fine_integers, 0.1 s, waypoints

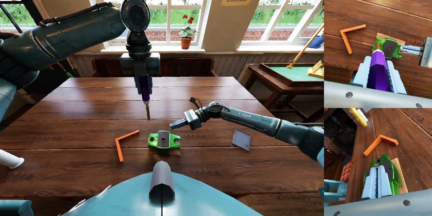R 435 -55 116, -15 91 -38, 92 -1 -39, 3. L 444 61 318, 0 -1 -100, 2 -100 1, 28. Base. Head 0 43. Camera 112 0 540, 73 0 -68, 0 -100 0
43545,-5463,11581,-16027,-12226,-6336,276,44386,6127,31821,31344,306,31,2789,0,0,0,-9,7518

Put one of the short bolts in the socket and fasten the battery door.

43768,1564,12383,-11825,-13850,-9006,0,44328,6103,31904,31382,346,59,115,-5,39,-2,19,7444
